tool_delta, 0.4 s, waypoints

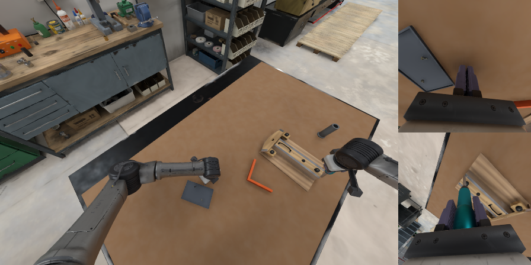R 549 540 148, 41 91 1, -91 41 -1, 34. L 50 730 151, 0 100 0, 78 0 63, 3. Base. Head 0 60. Camera 764, 0 87 50, 100 0 0

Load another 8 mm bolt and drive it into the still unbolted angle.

R500500499500500500466 L503518513499499508502 B500500500
